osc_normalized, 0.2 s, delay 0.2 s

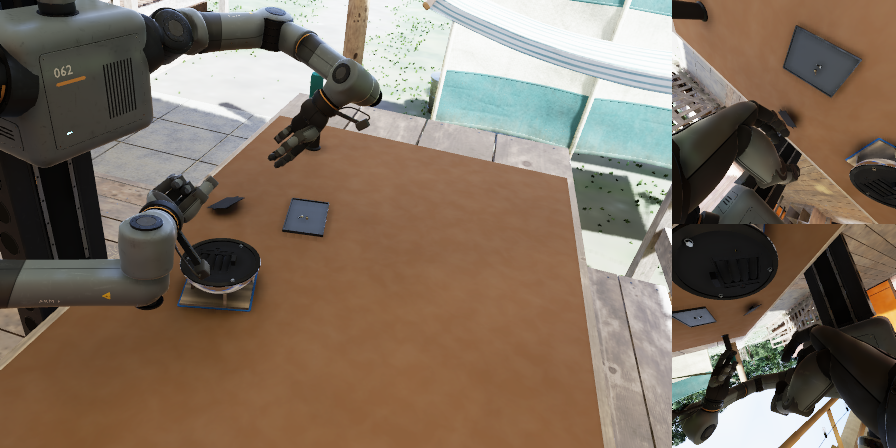R 394 -21 995, 1 97 26, -83 15 -53, 16, tips 17 24 108, 26 69 109, 6 44 75, -13 40 67. L 379 238 944, -31 -83 -46, 50 -55 67, 45, tips 17 -17 123, 26 -79 125, 6 -79 124, -13 -40 67. Base. Camera 961 -656 1478, -36 75 -55, 87 49 10

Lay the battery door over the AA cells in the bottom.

[0.000, 0.000, 0.000, 0.000, 0.000, 0.000, 0.66, 0.000, 0.000, 0.000, 0.000, 0.000, 0.000, 0.000, 0.000, 0.000, 0.000, 0.000, 0.000, -0.027, 0.018, -0.051, -0.042, -0.102, -0.183, 0.27, 0.000, -0.026, 0.000, 0.000, 0.035, 0.001, 0.000, 0.026, 0.000, 0.000, 0.000, 0.000, 0.000, 0.000, 0.000]
